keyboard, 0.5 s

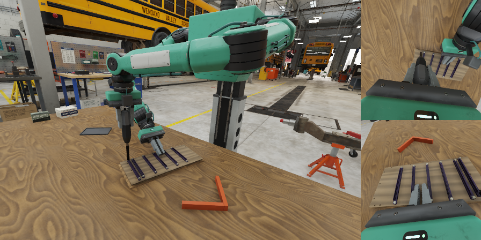R -71 365 614, 51 57 -65, -79 0 -62, 7. L -193 217 558, -1 100 -1, 83 1 56, 30. Base. Camera 1155, 1 33 94, 100 -4 0

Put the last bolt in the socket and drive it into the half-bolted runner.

L> x10
